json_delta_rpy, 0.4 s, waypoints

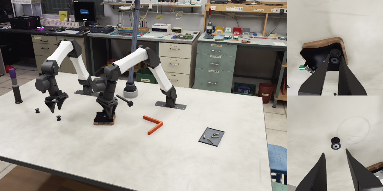R 447 -282 62, 8 28 -96, -97 26 -1, 44. L 394 46 63, -5 -29 -96, 99 -15 0, 24. Camera 1578 656 777, -86 -30 -41, -33 94 -1

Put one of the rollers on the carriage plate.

{"right": {"position": {"x": 0.1, "y": 0.0, "z": 0.0}}, "left": {"position": {"x": -0.2, "y": 0.0, "z": -2.0}, "rotation": {"roll": 0.1, "pitch": 0.1, "yaw": -0.1}, "grip": 0.26}}
